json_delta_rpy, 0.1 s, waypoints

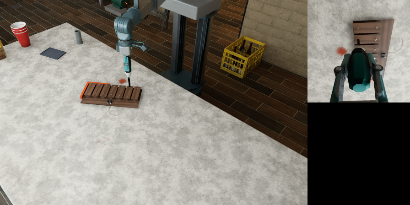R 770 254 171, 0 0 -100, 80 60 0, 33. Base. Camera 1465 1122 936, -52 -51 -68, -70 72 0

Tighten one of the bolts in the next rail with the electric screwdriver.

{"arm": {"position": {"x": 0.7, "y": -0.2, "z": -4.0}, "rotation": {"roll": 0.5, "pitch": -0.5, "yaw": 0.0}, "grip": 0.16}, "base": {"forward": 0.0, "left": -0.6, "turn_left": 0.0}}
